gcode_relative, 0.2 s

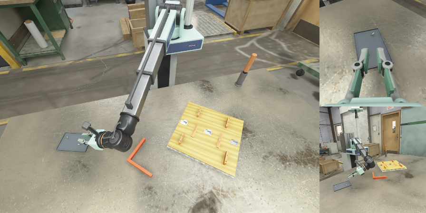R 640 -593 70, -48 -77 -41, -84 54 -1, 16. Base. Camera 1029 -334 670, -61 16 -77, 26 96 -1

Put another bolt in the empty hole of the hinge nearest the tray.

G91 G1 X-2.3 Y-17.9 Z-15.1 A-1.3 B1.3 C0.1 S16.0
